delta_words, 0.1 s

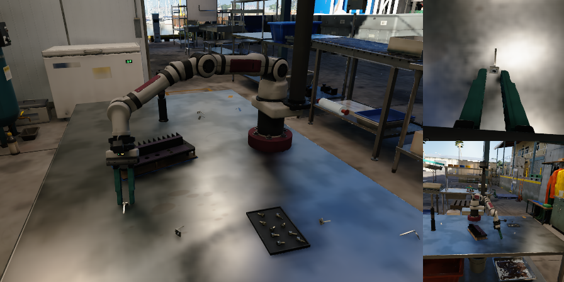R -245 466 681, 3 94 -34, -100 0 -9, 21. Camera 480, -1 40 92, 100 2 0

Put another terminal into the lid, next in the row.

R down 2 near 1 tipaway 0 close 3
